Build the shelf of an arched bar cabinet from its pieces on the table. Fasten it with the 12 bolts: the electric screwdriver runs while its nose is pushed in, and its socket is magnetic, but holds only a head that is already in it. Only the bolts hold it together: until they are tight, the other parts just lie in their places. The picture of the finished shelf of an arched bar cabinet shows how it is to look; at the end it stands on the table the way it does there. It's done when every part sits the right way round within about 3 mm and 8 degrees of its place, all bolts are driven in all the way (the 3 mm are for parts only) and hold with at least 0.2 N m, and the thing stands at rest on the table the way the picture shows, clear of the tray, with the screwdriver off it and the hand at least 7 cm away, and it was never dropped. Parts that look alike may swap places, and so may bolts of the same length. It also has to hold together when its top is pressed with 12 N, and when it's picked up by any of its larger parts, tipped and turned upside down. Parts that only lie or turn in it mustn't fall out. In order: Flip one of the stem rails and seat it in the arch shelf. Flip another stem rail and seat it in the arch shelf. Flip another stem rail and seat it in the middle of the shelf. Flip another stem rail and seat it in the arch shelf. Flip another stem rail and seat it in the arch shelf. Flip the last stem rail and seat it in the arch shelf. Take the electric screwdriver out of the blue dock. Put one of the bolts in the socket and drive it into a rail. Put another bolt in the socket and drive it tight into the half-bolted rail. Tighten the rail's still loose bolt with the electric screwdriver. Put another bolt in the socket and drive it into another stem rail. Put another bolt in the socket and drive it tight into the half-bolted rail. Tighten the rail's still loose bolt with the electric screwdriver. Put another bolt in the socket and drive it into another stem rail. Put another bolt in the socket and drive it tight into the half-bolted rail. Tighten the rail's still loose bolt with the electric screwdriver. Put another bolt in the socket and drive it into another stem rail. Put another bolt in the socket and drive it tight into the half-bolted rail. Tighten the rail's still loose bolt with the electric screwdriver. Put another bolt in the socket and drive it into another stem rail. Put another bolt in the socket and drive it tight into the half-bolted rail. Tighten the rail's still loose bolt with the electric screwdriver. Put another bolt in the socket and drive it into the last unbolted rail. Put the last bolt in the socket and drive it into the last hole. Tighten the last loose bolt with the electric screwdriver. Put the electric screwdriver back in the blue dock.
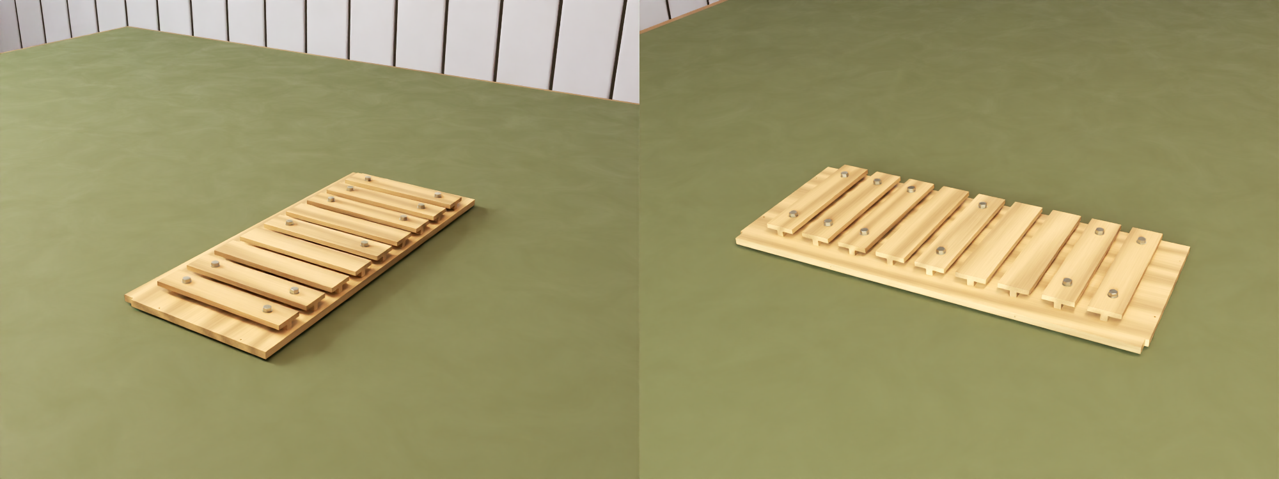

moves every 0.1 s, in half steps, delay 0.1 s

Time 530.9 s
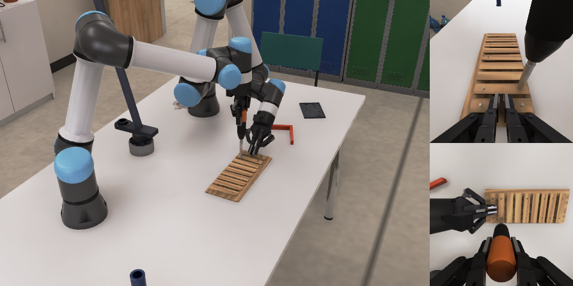C531 R522708635502600500453500412033 L534744637464564432412500547008

hold
hold
hold
hold
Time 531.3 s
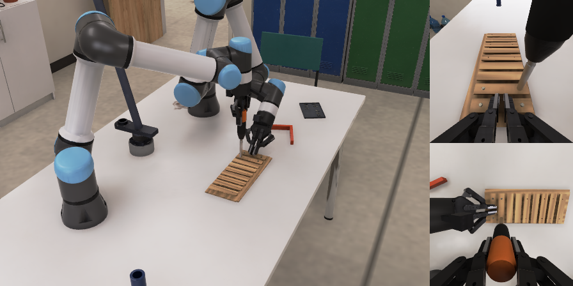C531 R522708635502600500454500411033 L534744637464564432412500547008

hold
hold
hold
hold
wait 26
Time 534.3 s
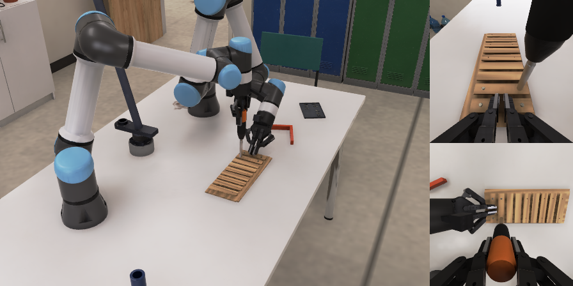C531 R522708635502600500453500412033 L534744637464564432412500547008

hold
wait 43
R500506500
R500502500
R500498500
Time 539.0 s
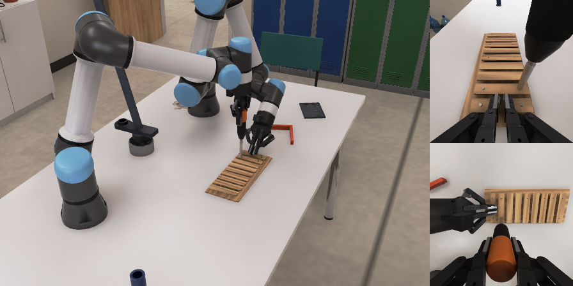C531 R522708635502600500453500412033 L534744637464564432412500547008

R500492500
R501486501
R501474501
R501472501
